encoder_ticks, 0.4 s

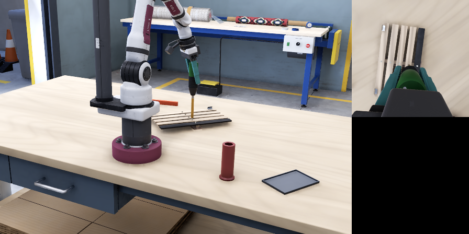R joints 2 10 118 -27 48 37, 369 -50 195, 20 -17 -97, -66 -75 0, 37. Camera -1171 -719 600, 85 42 -32, 44 -90 2
2067,2165,3390,1744,2590,2469,37

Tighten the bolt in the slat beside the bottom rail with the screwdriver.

2078,2163,3405,1747,2574,2465,0
